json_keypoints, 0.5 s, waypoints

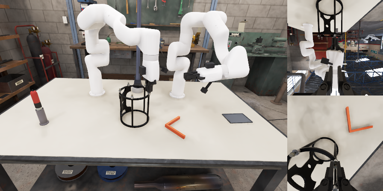R 429 76 234, -1 0 -100, 87 49 0, 7. L 430 278 304, 0 -99 -15, 100 0 0, 11. Camera 1145 40 559, -89 1 -46, 0 100 3
{"right": {"points": [430.0, 76.5, 353.8, 417.6, 69.8, 233.9, 441.2, 83.1, 233.8]}, "left": {"points": [430.0, 396.4, 321.7, 445.5, 277.8, 303.7, 414.4, 277.8, 303.5]}}

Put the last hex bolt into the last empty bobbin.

{"right": {"points": [429.7, 76.4, 352.4, 410.9, 66.1, 232.5, 447.5, 86.8, 232.3]}, "left": {"points": [430.1, 396.4, 321.6, 445.5, 277.7, 303.7, 414.5, 277.8, 303.6]}}
